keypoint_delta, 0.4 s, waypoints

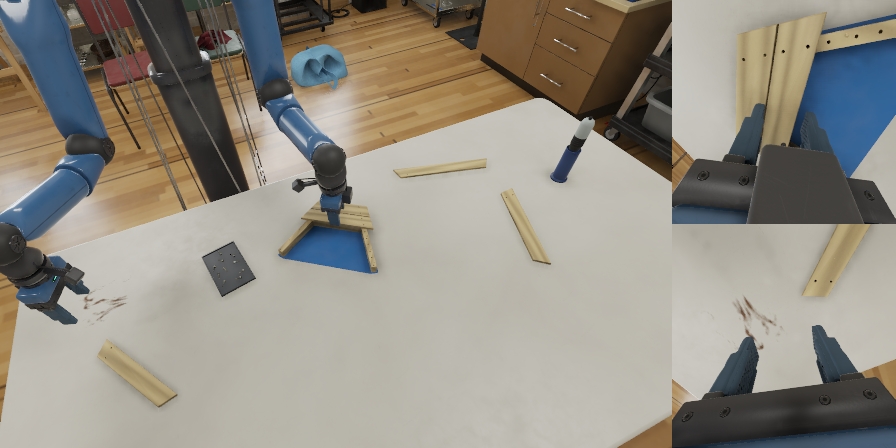R -619 714 397, 0 100 1, 6 1 -100, 62. L -41 773 690, 3 99 16, -23 16 -96, 44. Base. Camera 832, -4 76 64, 100 6 0

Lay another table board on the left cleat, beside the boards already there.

R519505480466501489538499511 L501468512494494463494514465 B500500500
